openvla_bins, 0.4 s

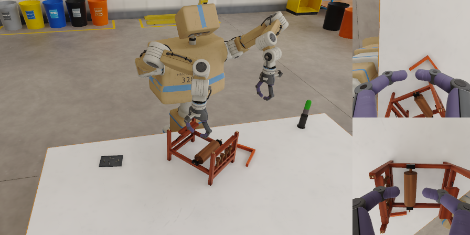R 92 76 1236, -1 82 57, -75 -38 54, 35, tips 0 -27 130, 0 25 131. L 447 -99 1448, -1 83 56, 42 51 -75, 12, tips 0 15 130, 0 -14 130. Base. Camera 1006, 1 -83 -56

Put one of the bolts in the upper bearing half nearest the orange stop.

128 128 128 128 128 128 72 128 128 128 128 128 128 122 132 121 129 80 95 25 128 128 128 128 128 128 128 128 128
